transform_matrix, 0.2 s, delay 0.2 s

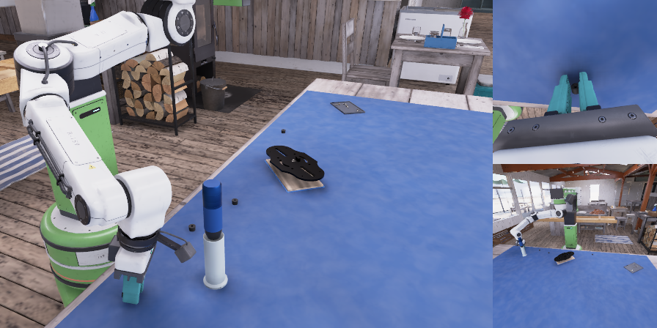R 540 -478 15, -19 -7 -98, 38 -93 -1, 18. Base. Camera 951 -876 557, -37 81 -46, 91 41 0
matrix: 0.907 0.377 -0.188 0.540 0.371 -0.926 -0.068 -0.478 -0.199 -0.008 -0.980 0.015; gripper: 0.018
base: 0.000 0.000 0.000

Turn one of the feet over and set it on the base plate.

matrix: 0.907 0.378 -0.186 0.539 0.372 -0.926 -0.066 -0.479 -0.197 -0.010 -0.980 0.014; gripper: 0.012
